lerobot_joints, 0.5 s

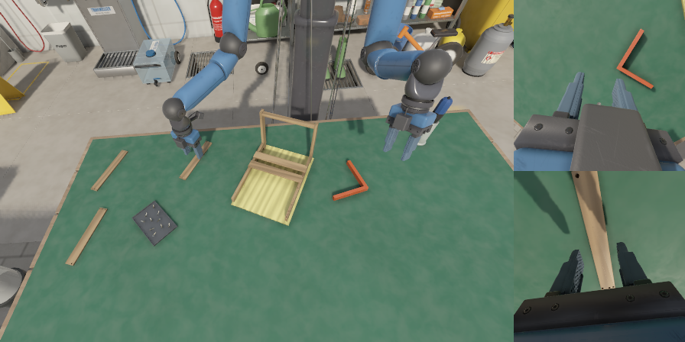R joints 23 13 72 0 -85 -13, 475 -382 46, 0 1 -100, 18 98 1, 50. L joints 14 3 118 5 -101 -55, 494 302 239, 34 0 -94, -64 -74 -23, 44. Torso joints 775. Base. Camera 1017 67 802, -55 -19 -81, -24 97 -6
{"right_j1.pos": 23.1, "right_j2.pos": 12.6, "right_j3.pos": 72.5, "right_j4.pos": 0.2, "right_j5.pos": -85.1, "right_j6.pos": -12.9, "right_grip.pos": 53, "left_j1.pos": 14.2, "left_j2.pos": 3.3, "left_j3.pos": 117.6, "left_j4.pos": 5.1, "left_j5.pos": -101.4, "left_j6.pos": -54.9, "left_grip.pos": 47, "t1.pos": 775.3, "forward.pos": 0.0, "left.pos": 0.0, "turn_left.pos": 0.0}

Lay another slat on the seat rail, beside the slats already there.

{"right_j1.pos": 23.1, "right_j2.pos": 14.0, "right_j3.pos": 64.7, "right_j4.pos": 0.2, "right_j5.pos": -78.5, "right_j6.pos": -13.0, "right_grip.pos": 53, "left_j1.pos": 14.3, "left_j2.pos": 3.3, "left_j3.pos": 117.6, "left_j4.pos": 5.1, "left_j5.pos": -101.4, "left_j6.pos": -54.9, "left_grip.pos": 47, "t1.pos": 775.3, "forward.pos": 0.1, "left.pos": -0.1, "turn_left.pos": 0.0}
